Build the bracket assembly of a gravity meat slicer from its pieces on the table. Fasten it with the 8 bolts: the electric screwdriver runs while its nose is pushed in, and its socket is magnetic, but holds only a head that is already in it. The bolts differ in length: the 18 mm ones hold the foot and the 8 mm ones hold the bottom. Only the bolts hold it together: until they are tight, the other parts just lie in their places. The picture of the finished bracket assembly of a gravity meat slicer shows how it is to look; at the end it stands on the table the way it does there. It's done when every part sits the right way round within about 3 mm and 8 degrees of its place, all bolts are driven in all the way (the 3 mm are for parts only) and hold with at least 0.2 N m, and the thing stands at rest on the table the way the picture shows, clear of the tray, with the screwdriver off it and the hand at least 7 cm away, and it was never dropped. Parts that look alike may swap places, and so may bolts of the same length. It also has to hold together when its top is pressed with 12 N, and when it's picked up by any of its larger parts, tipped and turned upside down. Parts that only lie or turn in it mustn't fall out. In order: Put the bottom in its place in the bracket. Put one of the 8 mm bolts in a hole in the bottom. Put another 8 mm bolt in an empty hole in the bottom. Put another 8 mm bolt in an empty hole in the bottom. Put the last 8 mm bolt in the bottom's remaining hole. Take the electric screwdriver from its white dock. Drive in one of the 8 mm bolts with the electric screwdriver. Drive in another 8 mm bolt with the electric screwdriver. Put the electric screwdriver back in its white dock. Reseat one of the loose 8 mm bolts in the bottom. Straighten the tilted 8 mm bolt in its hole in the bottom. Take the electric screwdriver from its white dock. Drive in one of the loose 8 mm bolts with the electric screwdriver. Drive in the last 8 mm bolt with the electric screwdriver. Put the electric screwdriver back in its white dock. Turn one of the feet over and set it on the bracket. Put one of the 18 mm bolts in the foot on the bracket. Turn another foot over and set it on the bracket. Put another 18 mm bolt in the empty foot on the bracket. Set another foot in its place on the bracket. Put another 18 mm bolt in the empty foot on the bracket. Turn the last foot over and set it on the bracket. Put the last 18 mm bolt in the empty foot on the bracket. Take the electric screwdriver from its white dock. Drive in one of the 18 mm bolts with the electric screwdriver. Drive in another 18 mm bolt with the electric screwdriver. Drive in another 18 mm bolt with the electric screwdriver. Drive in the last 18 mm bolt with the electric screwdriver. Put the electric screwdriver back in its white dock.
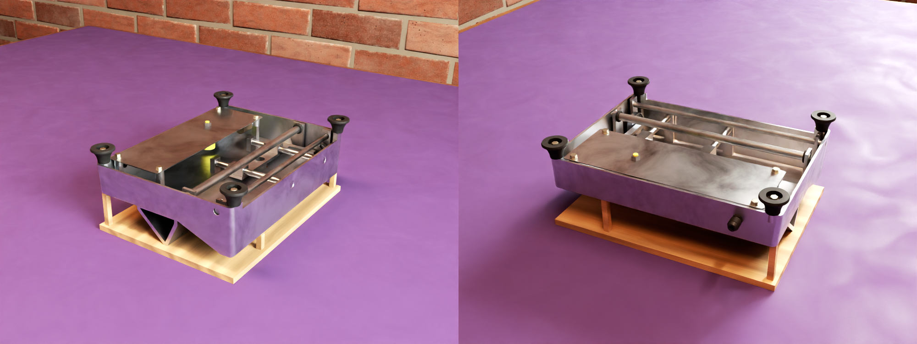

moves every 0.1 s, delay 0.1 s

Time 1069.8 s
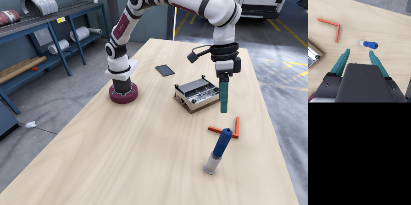C541 R555584338521595477469484406062

R485493479505513491500
R487495483504511493500
R492500487502508495500
R496505490501505497500
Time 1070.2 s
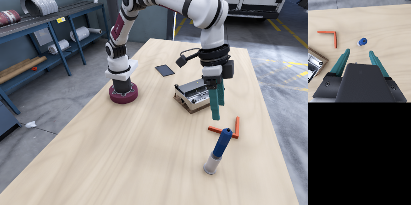C541 R548581329529594480450497414062

R500508494501503498500
R502507497
R502506499
R502504500
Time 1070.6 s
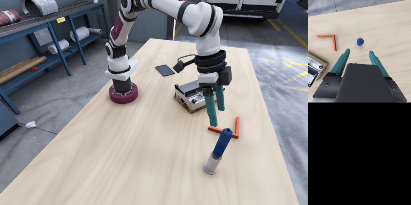C541 R548584326531593480445500416062

R501503500
R501502500
hold
R501501499
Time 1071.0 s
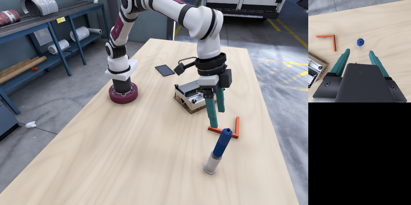C541 R548585326531593480445500416062

R500501499
hold
hold
hold
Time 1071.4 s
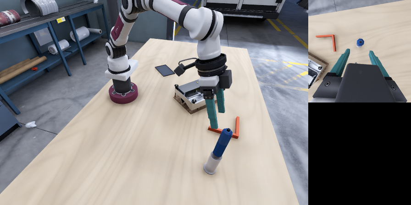C541 R548586326531593480445500416062

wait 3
R501504499
R503510498
R505517497
R506523496500501500494
R509530494
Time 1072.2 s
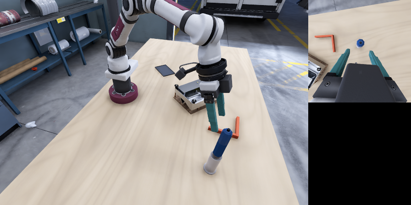C541 R550590325531593480445500416062

R512534492
R512534493500500500494
R511532494
R509525494499500499494
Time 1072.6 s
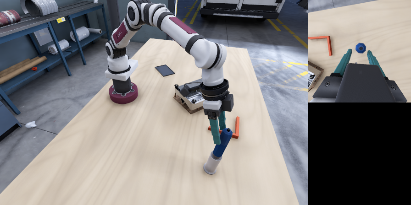C541 R554603323530593480445501417050

R506518495
R503512497
R502508498
R501505499500500500500
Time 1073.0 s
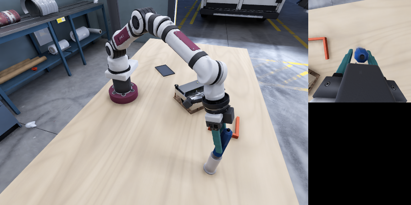C541 R556612321531593480445500417044

R501503499
R501502499
R501501499
hold
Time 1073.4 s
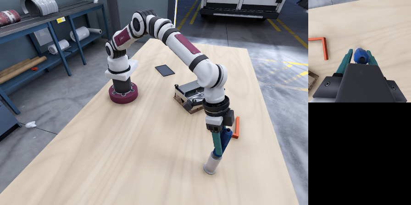C541 R557613320531593480445500417044

hold
R500501500
hold
hold
hold
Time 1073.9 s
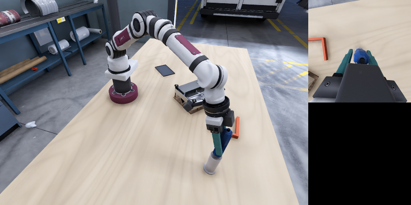C541 R557614320531593480445500417044

R499500499
hold
R500500500
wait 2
R499500500
R498500499
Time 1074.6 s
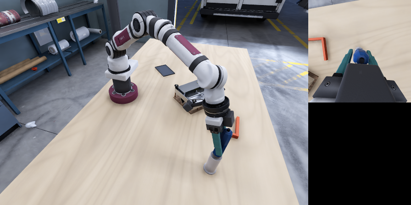C541 R557614320531593480445500417044

hold
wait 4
R500500500500500500460
R500500500500500500460
R500500500500500500460
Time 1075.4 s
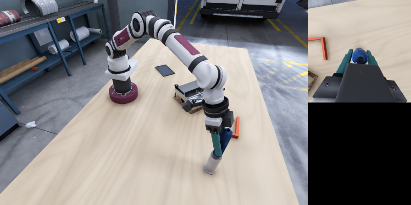C541 R556614320531593480445500417043

R500500500500500500460
R500500500500500500471
hold
R500498499
R499494500
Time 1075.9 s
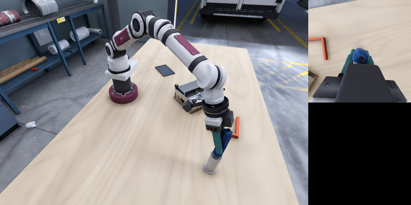C541 R557614320531593480445501417029

R499488500
R500480501
R501471500
R500464500
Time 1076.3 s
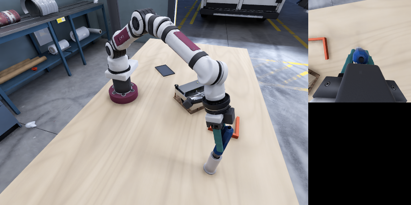C541 R556609320531593480445500417029

R500461499
R501462499
R502468499
R502476498
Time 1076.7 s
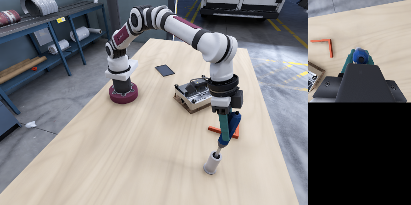C541 R556594320531593480445500417029

R501483498
R500488499
R500490500
R499492501
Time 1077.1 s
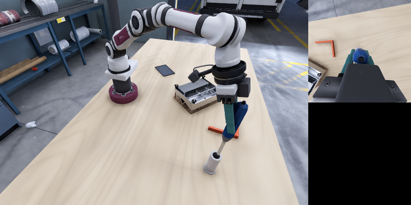C541 R557586319531593480445500417029

R499494501
hold
R500499500
hold
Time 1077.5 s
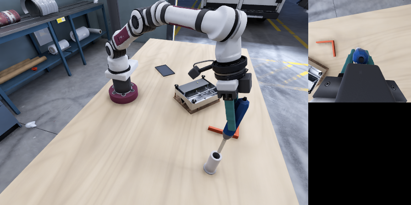C541 R557584320531593480445500417029

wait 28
R500498500
R499493502
R499488507500499500500
R498490518500498500500
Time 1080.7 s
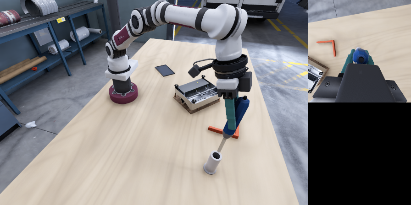C541 R556583320531593480445500417029

R498495530500497501500
R498500544500495501500
R499502554501494501500
R498503557501494501500
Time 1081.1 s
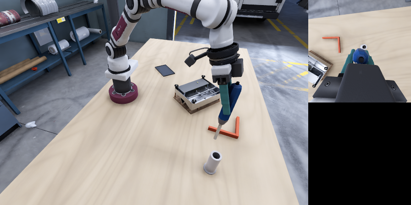C541 R556581334532593480449499414029

R498504558501493501500
R498504558502493501500
R497503558502494501500
R498504557501494501500
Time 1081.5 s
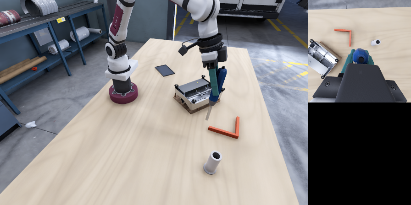C541 R555583358533593484457500410029

R500505557501493501500
R500504553502494501500
R499502547502495501500
R498502536501495501500
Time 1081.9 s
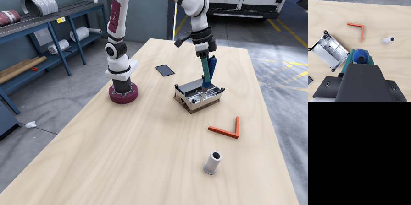C541 R555585381533593487465500406029

R498501527
R499501519501498500500
R500501514501498500500
R500500510
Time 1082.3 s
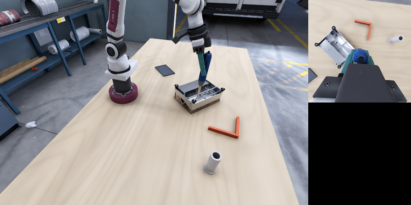C541 R554586392534594489469500405029

R501500507
R501500504
R500500502500499500500
R500500501
